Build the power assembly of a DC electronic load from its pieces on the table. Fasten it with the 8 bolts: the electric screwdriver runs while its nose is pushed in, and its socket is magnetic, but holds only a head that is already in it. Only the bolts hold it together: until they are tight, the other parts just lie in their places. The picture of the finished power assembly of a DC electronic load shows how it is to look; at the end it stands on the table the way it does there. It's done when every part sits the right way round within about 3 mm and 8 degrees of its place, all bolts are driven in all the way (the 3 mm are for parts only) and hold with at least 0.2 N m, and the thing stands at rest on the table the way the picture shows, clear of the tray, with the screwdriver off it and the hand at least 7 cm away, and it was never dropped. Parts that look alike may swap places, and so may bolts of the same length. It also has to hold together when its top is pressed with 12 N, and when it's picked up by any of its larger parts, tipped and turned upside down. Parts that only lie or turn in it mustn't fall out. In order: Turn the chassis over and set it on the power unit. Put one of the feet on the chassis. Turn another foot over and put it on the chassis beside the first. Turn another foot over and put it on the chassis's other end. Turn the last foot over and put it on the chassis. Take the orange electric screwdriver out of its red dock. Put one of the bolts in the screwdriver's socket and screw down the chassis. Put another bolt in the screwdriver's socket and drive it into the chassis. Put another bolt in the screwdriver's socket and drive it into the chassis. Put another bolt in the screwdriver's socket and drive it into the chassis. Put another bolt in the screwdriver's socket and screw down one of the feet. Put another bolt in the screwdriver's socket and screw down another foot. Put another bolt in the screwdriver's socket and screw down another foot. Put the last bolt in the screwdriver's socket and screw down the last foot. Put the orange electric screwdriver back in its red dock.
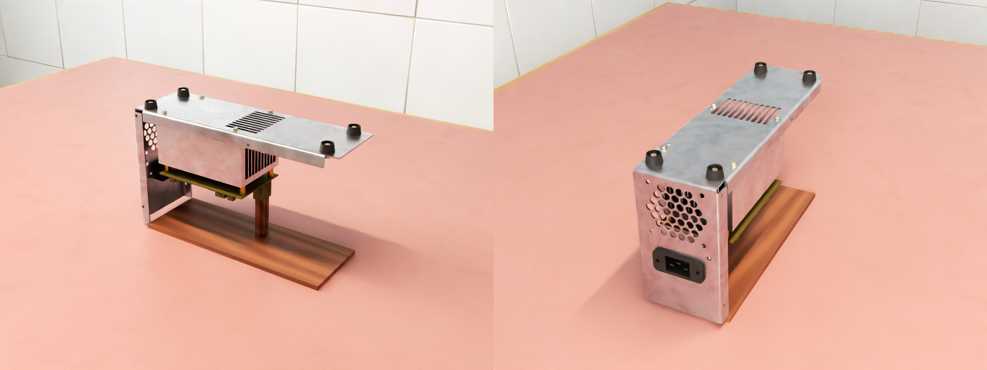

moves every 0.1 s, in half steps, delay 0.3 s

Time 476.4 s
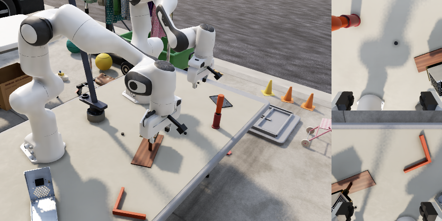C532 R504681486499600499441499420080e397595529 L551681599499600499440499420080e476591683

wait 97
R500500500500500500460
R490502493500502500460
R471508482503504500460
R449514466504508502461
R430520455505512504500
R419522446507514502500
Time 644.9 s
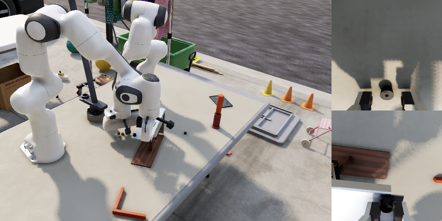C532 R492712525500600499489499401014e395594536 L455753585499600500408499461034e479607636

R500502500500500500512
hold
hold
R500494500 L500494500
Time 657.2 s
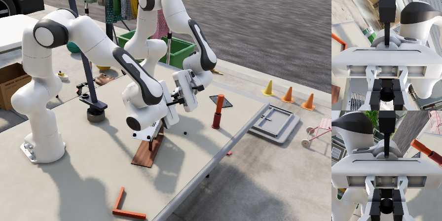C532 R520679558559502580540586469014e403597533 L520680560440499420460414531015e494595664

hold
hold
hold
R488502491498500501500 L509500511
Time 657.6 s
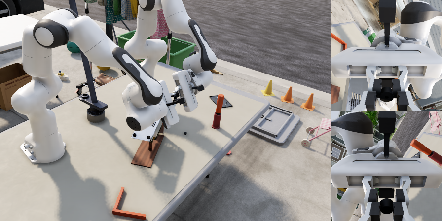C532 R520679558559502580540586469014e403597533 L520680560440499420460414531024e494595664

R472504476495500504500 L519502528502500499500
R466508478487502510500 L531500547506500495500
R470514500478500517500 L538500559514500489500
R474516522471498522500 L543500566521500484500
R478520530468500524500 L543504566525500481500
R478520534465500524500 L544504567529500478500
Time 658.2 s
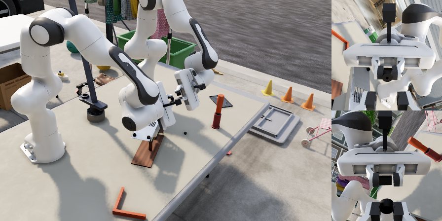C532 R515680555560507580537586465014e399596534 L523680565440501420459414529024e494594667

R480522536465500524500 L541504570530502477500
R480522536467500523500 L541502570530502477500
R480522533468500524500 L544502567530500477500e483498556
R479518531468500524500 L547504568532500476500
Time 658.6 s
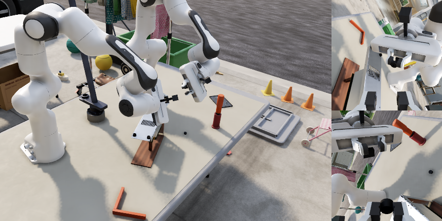C532 R510684560556533576523582447014e392593539 L532680579442522421448416515024e492592679

R477518533468500524500 L547506568532502476500
R477520533467500523500 L545506569531502478500
R480520533467500523500 L545504569531500478500
R480520533467500523500 L544502570530500477500
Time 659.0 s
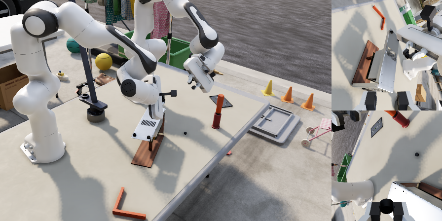C532 R506688567548559565510570430014e387592543 L541681593448547429435424498024e488591690

R480518533467498523500 L541500567529500478500
R479518531469498522500 L535500556524502482500
R478518530470500523500 L527502542519502485500
R477518533470500523500 L518502527513500490500
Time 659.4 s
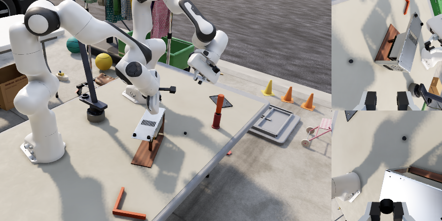C532 R502692574537579549499553415014e386592546 L550681608457568441424437483024e483591696

R477518533470500523500
R477520533470498523500
R476522531470498523500
R479530526471500522500 L500500500
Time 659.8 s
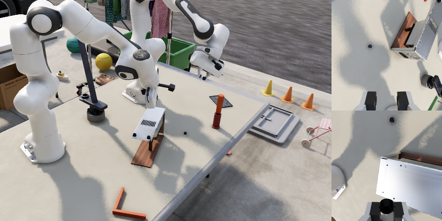C532 R497696581522593529492531405014e386592547 L555681617464580451418448475024e480592698

R484540522473500518500
R488548514483500513500
R492548509492498506500
R497534502
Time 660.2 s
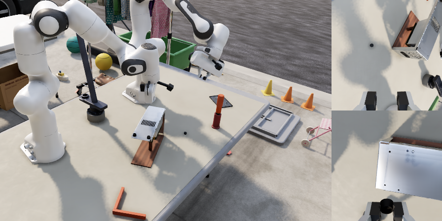C532 R493700587506600507489508401014e392593547 L556681617464580452418448475024e480592698

R498516501500500500500
hold
hold
hold
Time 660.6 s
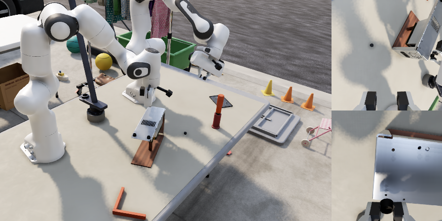C532 R491710589500600499489499401014e400596547 L556681617464580452418448475024e480592698

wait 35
R500502500
R500508500
R498510501
R498508501
R500506500
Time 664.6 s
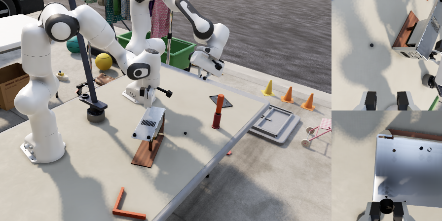C532 R491710589500600499489499401014e400596547 L556681617464580452418448475024e480592698

hold
R500504500
R501504502
R501504502500500500514
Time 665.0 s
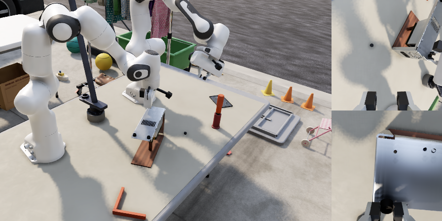C532 R491712589500600499489499401014e401596546 L556681617464580452418448475024e480592698

R500502500500500500512
R500500500
hold
hold
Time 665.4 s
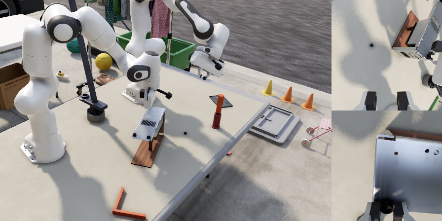C532 R491713589500600499489499401014e402596546 L556681617464580452418448475024e480592698

hold
R502488499
R503466498503500498500
R513452490511500491496
R524458479522500486500
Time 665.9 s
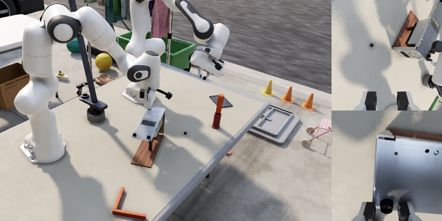C532 R491713589500600499489499401026e402596546 L556681617464580452418448475024e480592698

R534472466528500481500 L500494507502500499500
R538480464529500478507 L503486520505500496500
R539484462530500477500 L491502522510500493500
R539488462530502477500 L469544509516500491500
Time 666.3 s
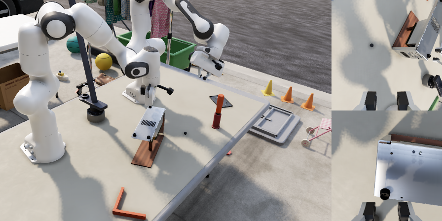C532 R494705587506600507489508401025e396594547 L556681617464580452418448475024e480592698

R538488461530502477500 L453584491520502487510
R535486463530502477500 L456598478522500483500
R532482463530502477500 L466602468522500483500
R526482462530500477500 L476602458522500483500
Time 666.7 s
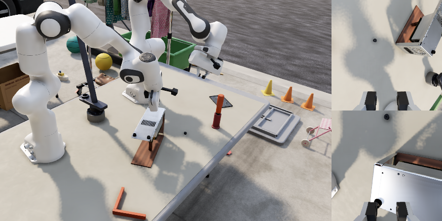C532 R502701579521593529493531405022e394594545 L553684620468584457416454472024e477592701

R520484460530500477500 L481600452522500483500
R516484458531500478500 L482598451521500484500
R512482456531500478500 L483598448521500484500
R506482455531500478500 L481600446521500481500
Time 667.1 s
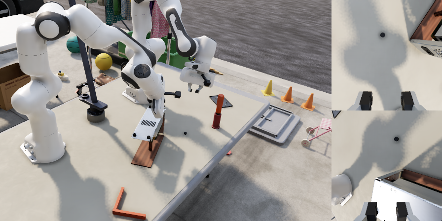C532 R508698572536580548500551414022e395594543 L546704614478593472412468466034e482591690

R499482456530502477500 L481600446519500483500
R496482455530502477500 L484598449518500484500
R494480452533500477500 L488594459516500488500
R489480450533498477500 L491586472510502490500
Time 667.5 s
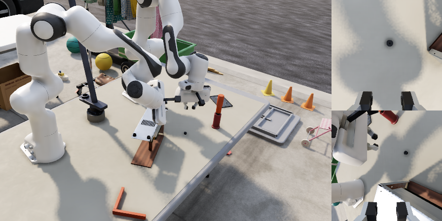C532 R510694563547561564510569428022e395594540 L543724604489599487409485462034e492593669

R484480449531500478500 L496574485505500494500
R482482451531500478500 L500558493
R490484454531498478500 L500538497
R500486467531498478500 L501518502
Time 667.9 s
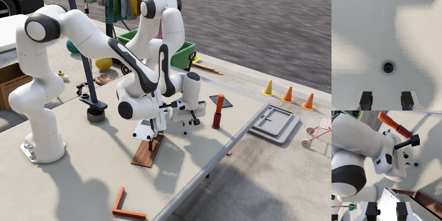C532 R509690553556536575522580445022e395594536 L540743595498600499408497461034e499602648

R510488490527498482500
R518494514516498491500
R519496521508500497500
R511498514
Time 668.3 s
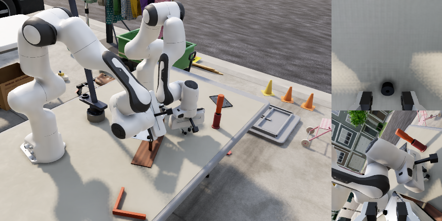C532 R507687544560510579535586463022e398596529 L540752594499600500408499461034e502607641

R502502503500500500500
L500500500
hold
hold
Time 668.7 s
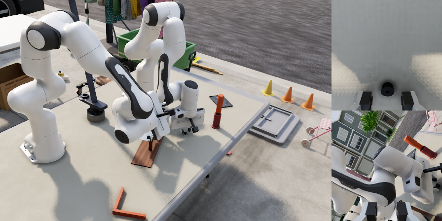C532 R510685546560501580540586469022e402597527 L540752594499600499408499461034e502607641

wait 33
L499502498
L499504498
L499506498
L499506498
L500506500
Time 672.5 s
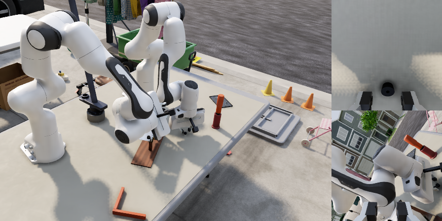C532 R510686546560501580540586469022e402597527 L540752594499600499408499461034e502607641

L500506500
hold
L498502501
L500500503500500500466
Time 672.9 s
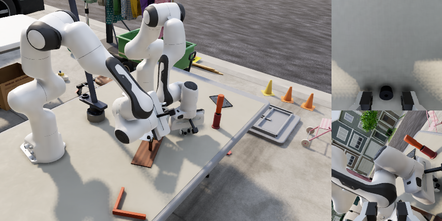C532 R510686546560501580540586469022e402597527 L540753594499600499408499461034e503608640

hold
hold
hold
hold
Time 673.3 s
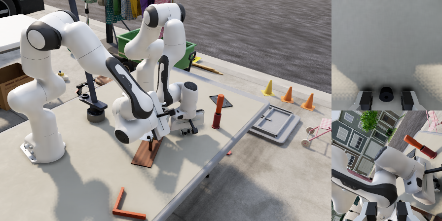C532 R510686546560501580540586469022e402597527 L539754594499600500408499461034e503609640

hold
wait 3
L500486500
L500462500
L501446494494500505500
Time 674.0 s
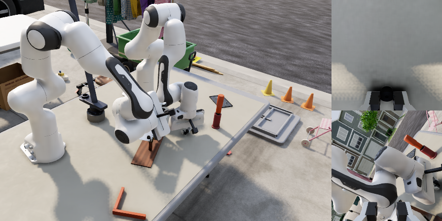C532 R510686546560501580540586469022e402597527 L540753594499600499408499461015e503609640

L500448490484500512500
L499456486476500521500e514478547
L495462484471500525500
L491466482471500525500
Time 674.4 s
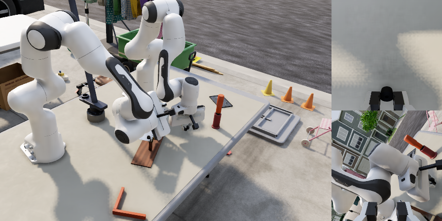C532 R510686546560501580540586469022e402597527 L540746594497600496408496461015e501605645

L488466481471500525500
L486462478469500526500
L483460475468500524500
L482458473468500524500
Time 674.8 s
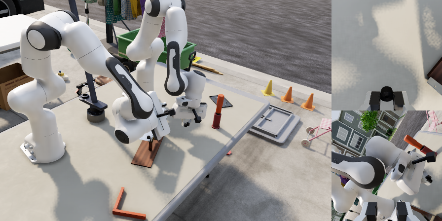C532 R510686546560501580540586469022e402597527 L538738591481595477410474464015e503601654

L481454472468500524500
L478448471468500524500
L474444469468502524500
L473440471469502526500
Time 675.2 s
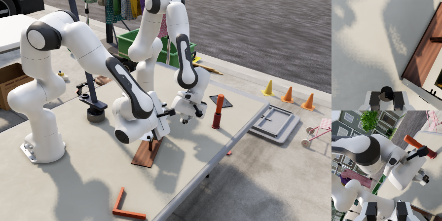C532 R510686546560501580540586469022e402597527 L535730586466583457417452472015e503598659

L471436469468500524500
L469430466468500524500
L468426464468500524500
L470422465468500524500
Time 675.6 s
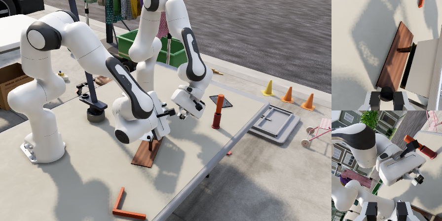C532 R510686546560501580540586469022e402597527 L530719580453565440426434486015e500596663

L474420467467500523500
L483424471467500523500
L493430478468498524500
R503496508 L502440483468498524500
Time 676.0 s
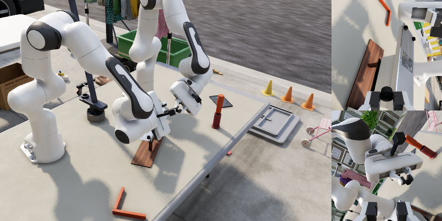C532 R510686546560501580540586469022e402597527 L523704572445542428438422502015e496594667

R512490519 L511448489468500524500
R519492531 L509462486471500522500
R526500538 L502476476478500517500
R527506535 L487488467486500511500
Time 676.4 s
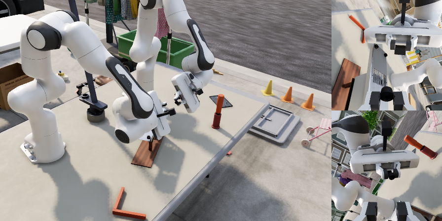C532 R511685547560501580540586469022e402597527 L522690568441516421451415519015e495594668

R522506529 L478498464
R513502517 L479500473
L490502487
hold
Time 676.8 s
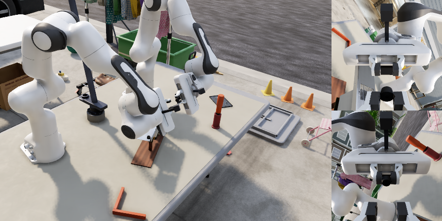C532 R516685554559501581540586469022e404598528 L521685562440499420459414531015e501596666

L500500500
R500500500
hold
hold
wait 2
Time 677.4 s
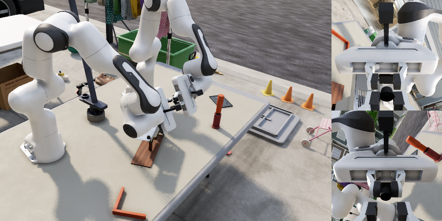C532 R517685556560501580540586469022e405599528 L519686560440499420459414531015e501596664

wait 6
R501498502
R505496504
R508496507
R508498507
R506500505
R506500505
R505500504
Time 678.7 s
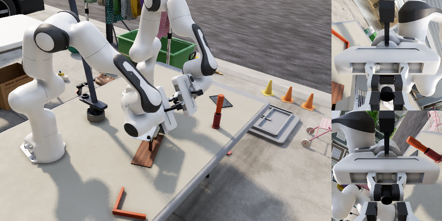C532 R518685557559501580540586469022e406599528 L519686560440499420459414531015e501596664

R504500505
R502500503
hold
R502500503
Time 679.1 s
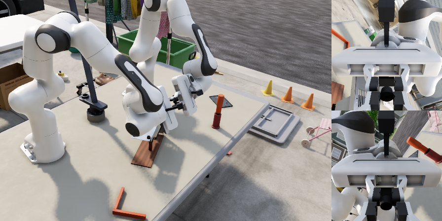C532 R519685557560501580540586469022e406599528 L519686560440499420459414531015e501596664

R502500503
R502498503500500500478
R501498502
hold
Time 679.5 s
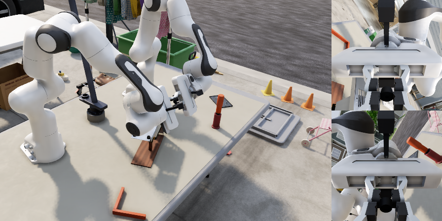C532 R520685558560501580540586469022e407599528 L519686560440499420459414531015e501596664

hold
hold
hold
hold
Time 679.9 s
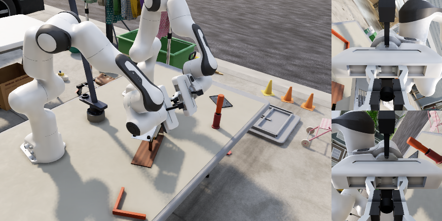C532 R520685558560501580540586469015e407599528 L520686560440499420459414531015e501596664

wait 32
L499500498500500500514
L499500498500500500509
hold
hold
R496500498498500501500 L504500505
R482502483495500504500 L515502523
R472504473490500507500 L530506542499496496532
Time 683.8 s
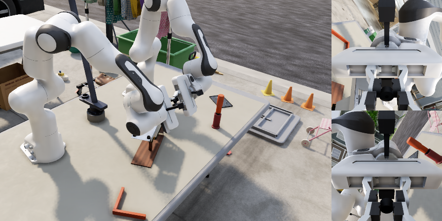C532 R520685558560501580540586469014e407599528 L519686560440499420460414531024e501596664

R475510487481500515500 L539512564499494488500
R483514511473500521500 L537520578498492481500
R491514527468500524500 L540530588497488477500
R493514528467500523500 L537538590495486474500
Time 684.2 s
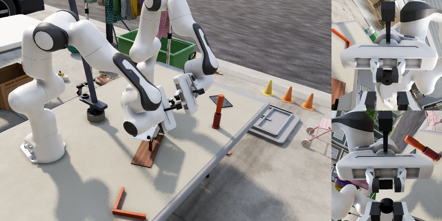C532 R517685555560505580537586466014e404598529 L522686564441500419458415531024e501596666

R493516530467498523500 L536538593495486471500
R493516530467500523500 L536538593495486471500
R493516530468500524500 L542536591497484470500
R492514532468500524500 L547538590497484470500
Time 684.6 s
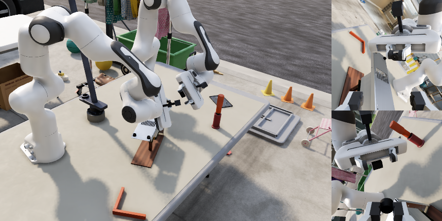C532 R514688559557531576524582449014e398595535 L530692582448506415443423529056e498594671

R492516529467500523500 L556538586496484468500
R493516530467500523500 L559542581496486468500
R493514530467500523500 L566544573496484468500
R492512532467500523500 L573542565496484468500
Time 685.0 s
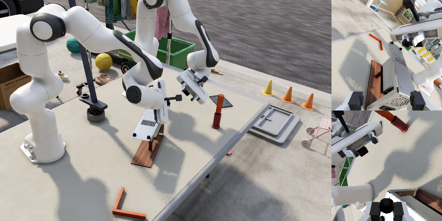C532 R512691565549556567511572431014e395594540 L539699601461513409424439524056e497593676

R490512530469500522500 L581542559497484467500
R492514529469500522500 L585540556497484467500
R492514526470500523500 L590540552496482468500
R492512529470498523500 L591538546496482468500
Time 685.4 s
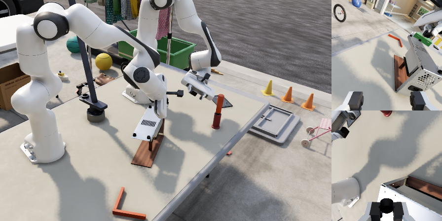C532 R511694571538577550500555416014e395594543 L552708616475518405410460516056e505595679

R492512529470498523500 L590538542496482468500
R492514529470498523500 L583538530495484471500e558534513
R492516526470500523500 L564534501497488477500
R491518524470500523500 L541524474499492486500
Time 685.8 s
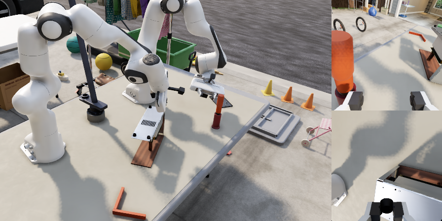C532 R509697577524592531493534406014e397595544 L571716628491519402402483506056e518600681

R491532522473500521500 L518514458
R492546516478500517500 L506510462
R494550509487498510500 L501504474500498500500
R496540505
